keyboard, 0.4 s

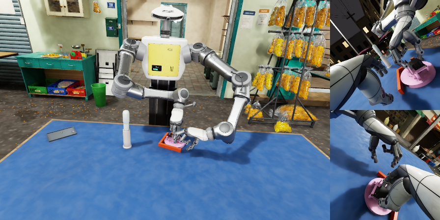R 100 577 894, 2 100 0, -29 1 -96, 29, tips 15 27 134, 26 72 135, 7 72 135, -11 46 62. L 117 561 778, -49 87 10, 85 50 -18, 60, tips 12 -13 134, 26 -89 136, 7 -88 136, -11 -43 71. Base. Camera 628, 2 43 90, 100 -5 0

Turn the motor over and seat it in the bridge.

R> x15
